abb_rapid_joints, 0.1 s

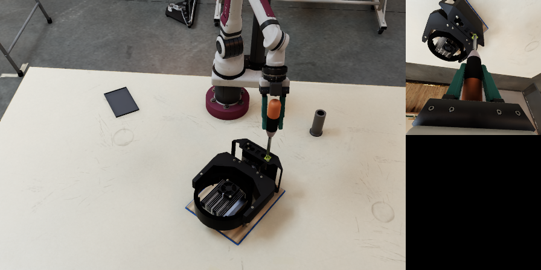R joints -26 0 113 -26 49 16, 379 142 291, 45 4 -89, -9 100 0, 35. Camera 1338 30 1267, -68 -6 -73, -9 100 0
MoveAbsJ [-26.0,-0.1,113.4,-26.3,48.6,16.4], vmax, fine, tool0;
g_MoveTo 35.2;

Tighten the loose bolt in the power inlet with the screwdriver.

MoveAbsJ [-26.0,0.1,113.7,-26.3,48.0,16.8], vmax, fine, tool0;
g_MoveTo 0.2;
